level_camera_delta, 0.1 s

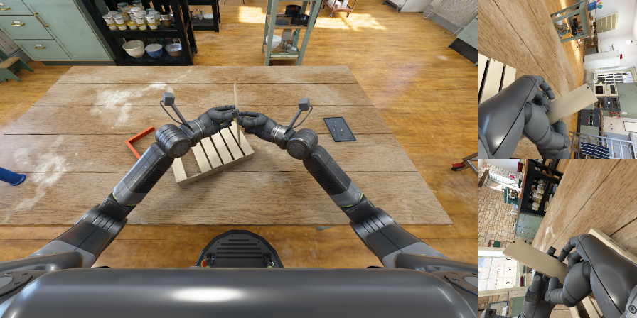R -10 365 390, -99 -15 9, 1 47 88, 19, tips 17 23 107, 17 69 108, 6 45 63, -10 43 56, -22 42 51. L 1 342 401, 97 -16 20, 10 -49 -86, 29, tips 16 -17 107, 16 -77 108, 6 -43 74, -10 -40 66, -21 -39 59. Base. Head 0 53. Camera 1321, 0 85 53, 100 0 0

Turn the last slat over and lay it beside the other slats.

R500500500500500500486t500506498i502490496m500500500r500499500l500500500 L500500500500500500493t500495500i501505500m500500499r500500500l500500500
